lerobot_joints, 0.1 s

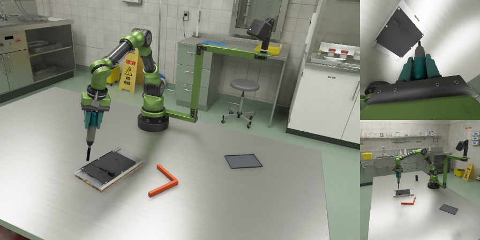R joints -4 25 -1 82 -37 86 117, 467 -19 209, 3 -21 -98, 70 -69 17, 31. Camera 1200 601 703, -84 -31 -44, -38 92 7
{"j1.pos": -4.2, "j2.pos": 24.8, "j3.pos": -1.3, "j4.pos": 82.0, "j5.pos": -37.1, "j6.pos": 85.6, "j7.pos": 116.8, "grip.pos": 33}

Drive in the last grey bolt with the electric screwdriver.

{"j1.pos": 3.0, "j2.pos": 24.2, "j3.pos": 1.4, "j4.pos": 81.2, "j5.pos": -32.5, "j6.pos": 88.7, "j7.pos": 95.1, "grip.pos": 0}
